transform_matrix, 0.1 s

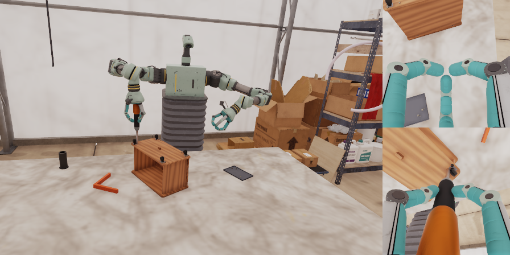R 599 -291 309, 1 7 -100, -69 -72 -6, 22, tips 0 -21 144, 16 9 144, -16 10 144. L 464 150 239, 28 -75 -60, -77 -55 34, 10, tips 0 13 133, 11 -6 132, -11 -7 132. Base. Camera 1897 -170 705, -94 12 -31, 11 99 6
right matrix: 0.727 -0.686 0.014 0.599 -0.686 -0.725 0.071 -0.291 -0.038 -0.061 -0.997 0.309; gripper: 0.022; thumb: 0.000 -0.021 0.144; index: 0.016 0.009 0.144; middle: -0.016 0.010 0.144
left matrix: 0.581 -0.766 0.276 0.464 -0.363 -0.547 -0.754 0.150 0.728 0.338 -0.596 0.239; gripper: 0.010; thumb: 0.000 0.013 0.133; index: 0.011 -0.006 0.132; middle: -0.011 -0.007 0.132
base: 0.000 0.000 0.000

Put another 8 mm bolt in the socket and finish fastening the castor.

right matrix: 0.726 -0.687 0.013 0.599 -0.686 -0.724 0.071 -0.291 -0.039 -0.061 -0.997 0.317; gripper: 0.008; thumb: 0.000 0.007 0.128; index: -0.016 -0.009 0.118; middle: 0.017 -0.010 0.117
left matrix: 0.582 -0.765 0.275 0.464 -0.363 -0.547 -0.754 0.151 0.728 0.339 -0.596 0.238; middle: -0.012 -0.007 0.133
